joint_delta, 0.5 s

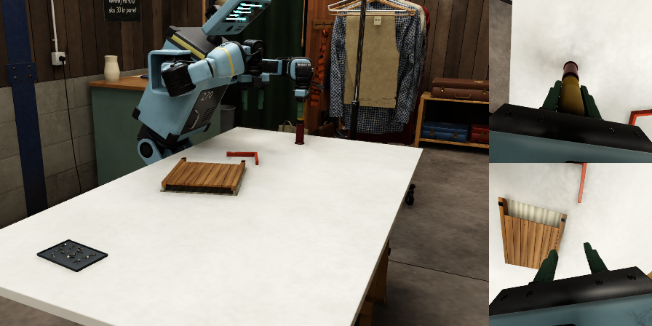R joints 119 60 -70 117 100 -107 104, 435 -290 1018, 0 0 -100, 71 71 0, 50. L joints 111 50 -81 114 87 -95 -111, 465 230 904, 0 1 -100, 9 -100 -1, 34. Torso joints 386. Base. Camera 1127 -1918 1328, -39 88 -29, 91 41 2

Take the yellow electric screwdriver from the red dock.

L532497527495539464501490 B500500500
